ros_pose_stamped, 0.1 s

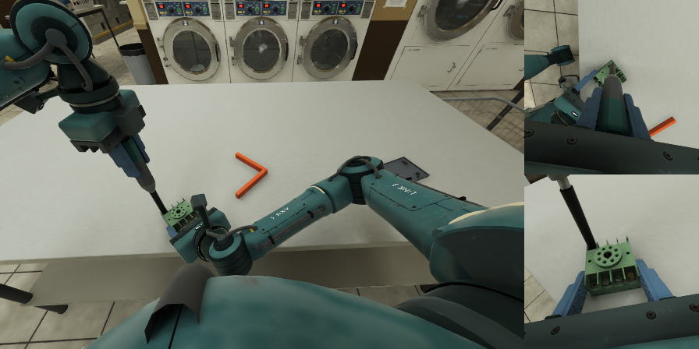R 409 78 20, 77 44 -45, 50 -87 0, 65. L 442 120 193, 0 0 -100, 92 -38 0, 28. Base. Head -17 46. Camera 105 -25 450, 66 -21 -72, -30 -95 0
right_pose: {position: {x: 0.4086, y: 0.0782, z: 0.0202}, orientation: {x: -0.823, y: -0.221, z: -0.505, w: 0.134}}
right_gripper: {position: 0.0648}
left_pose: {position: {x: 0.4417, y: 0.1197, z: 0.1925}, orientation: {x: 0.832, y: 0.555, z: 0.001, w: 0.002}}
left_gripper: {position: 0.0284}
base: {forward: 0.0000, left: 0.0000, turn_left: 0.000}
head: {pan: -0.305, tilt: 0.801}

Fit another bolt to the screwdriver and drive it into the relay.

right_pose: {position: {x: 0.4084, y: 0.0781, z: 0.0163}, orientation: {x: -0.826, y: -0.222, z: -0.501, w: 0.135}}
right_gripper: {position: 0.0549}
left_pose: {position: {x: 0.4420, y: 0.1201, z: 0.1865}, orientation: {x: 0.832, y: 0.555, z: -0.003, w: 0.000}}
left_gripper: {position: 0.0000}
base: {forward: 0.0001, left: 0.0001, turn_left: 0.000}
